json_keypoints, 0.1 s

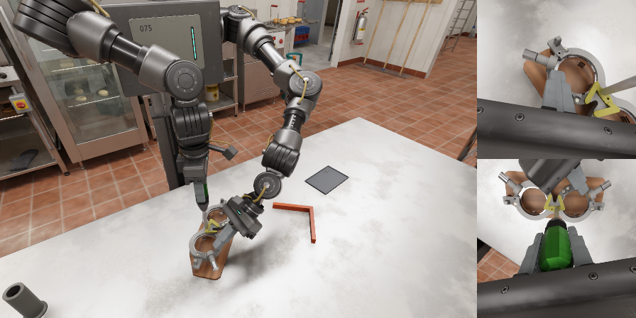R 539 -37 190, 1 0 -100, 94 -34 1, 33. L 613 -23 56, 14 -76 -64, -98 -17 0, 0. Base. Camera 1018 -119 642, -75 29 -59, 38 93 -2
{"right": {"points": [537.3, -37.4, 309.5, 514.2, -27.9, 189.2, 563.8, -45.7, 189.8]}, "left": {"points": [596.7, 67.6, 132.6, 603.2, -25.2, 56.1, 622.9, -21.7, 56.2]}, "base": [0.0, 0.0, 0.000]}

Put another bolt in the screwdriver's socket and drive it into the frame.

{"right": {"points": [538.4, -37.8, 304.8, 529.3, -33.2, 184.7, 549.3, -40.4, 184.8]}, "left": {"points": [597.3, 67.9, 128.5, 603.3, -24.2, 51.1, 623.0, -20.7, 51.1]}, "base": [-0.1, 0.1, 0.000]}
